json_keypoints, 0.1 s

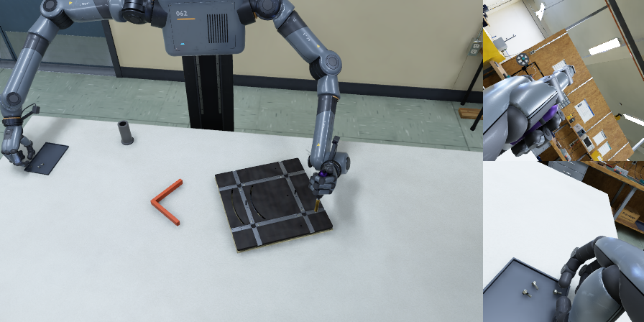R 357 -654 20, 11 24 -96, 96 -28 4, 2, tips 17 33 108, 25 60 109, 6 44 75, -13 40 67. L 652 279 196, 25 -93 29, -92 -32 -23, 0, tips 69 -94 79, 25 -46 84, 6 -35 71, -13 -37 71. Base. Camera 1411 43 1087, -69 5 -73, 7 100 0
{"right": {"points": [343.4, -682.6, 135.7, 346.3, -650.8, 19.5, 367.7, -657.0, 20.4], "thumb": [17.5, 32.8, 107.6], "index": [25.1, 59.7, 109.3], "middle": [5.6, 43.6, 74.9], "ring": [-13.1, 40.0, 66.6]}, "left": {"points": [622.6, 389.8, 161.7, 643.0, 275.6, 193.8, 661.4, 281.9, 198.4], "thumb": [68.7, -94.2, 79.1], "index": [24.6, -46.4, 83.9], "middle": [5.6, -34.6, 71.2], "ring": [-12.7, -36.7, 71.3]}, "base": [0.0, 0.0, 0.000]}

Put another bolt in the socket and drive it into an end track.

{"right": {"points": [343.5, -682.6, 135.7, 346.3, -650.7, 19.5, 367.7, -657.0, 20.4], "thumb": [17.6, 32.2, 107.6], "index": [25.5, 59.7, 109.3], "middle": [5.6, 43.6, 75.0], "ring": [-13.1, 40.0, 66.7]}, "left": {"points": [621.7, 389.7, 157.4, 642.2, 275.4, 189.1, 660.6, 281.7, 193.7], "thumb": [67.2, -95.3, 79.3], "index": [24.6, -45.8, 81.8], "middle": [5.6, -36.2, 67.8], "ring": [-12.7, -37.8, 68.4]}, "base": [0.0, -0.1, 0.000]}
